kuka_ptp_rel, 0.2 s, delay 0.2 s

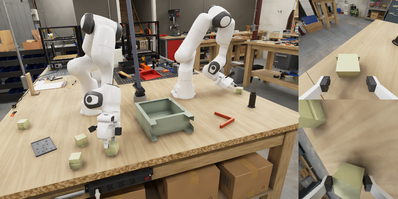R joints 43 35 -39 137 -43 -7 -185, 588 -304 46, 37 -21 -90, -80 43 -43, 55. L joints -44 29 -42 159 133 78 13, 158 741 50, 70 57 -44, 63 -77 0, 68. Camera 1413 -333 582, -89 26 -37, 30 95 -5

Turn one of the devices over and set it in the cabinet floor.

R: PTP_REL {A1 -2.32, A2 -7.89, A3 5.48, A4 2.06, A5 4.65, A6 8.16, A7 1.84}
R: GRIP(50.1)
